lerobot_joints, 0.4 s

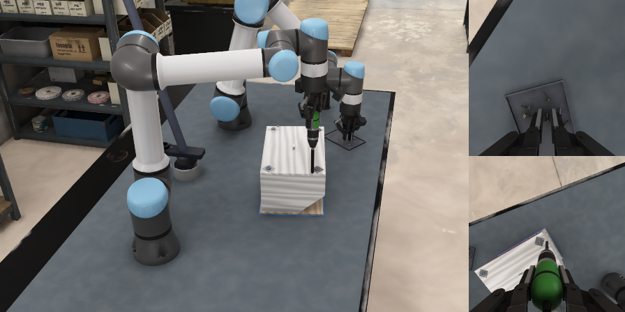R joints 18 1 88 89 90 38, 494 -136 356, 0 0 -100, -34 -94 0, 35. L joints -7 17 120 135 89 -59, 553 342 38, -3 -3 -100, -79 -62 4, 12. Camera 736 -1582 1143, -28 80 -53, 95 29 -6
{"right_j1.pos": 18.3, "right_j2.pos": 1.2, "right_j3.pos": 87.6, "right_j4.pos": 88.8, "right_j5.pos": 90.0, "right_j6.pos": 38.4, "right_grip.pos": 41, "left_j1.pos": -7.3, "left_j2.pos": 16.9, "left_j3.pos": 120.5, "left_j4.pos": 135.2, "left_j5.pos": 88.5, "left_j6.pos": -59.2, "left_grip.pos": 14}

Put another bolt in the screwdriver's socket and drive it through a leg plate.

{"right_j1.pos": 18.3, "right_j2.pos": 1.2, "right_j3.pos": 88.3, "right_j4.pos": 89.5, "right_j5.pos": 90.0, "right_j6.pos": 38.4, "right_grip.pos": 29, "left_j1.pos": -7.4, "left_j2.pos": 17.7, "left_j3.pos": 120.9, "left_j4.pos": 136.5, "left_j5.pos": 88.5, "left_j6.pos": -60.0, "left_grip.pos": 14}
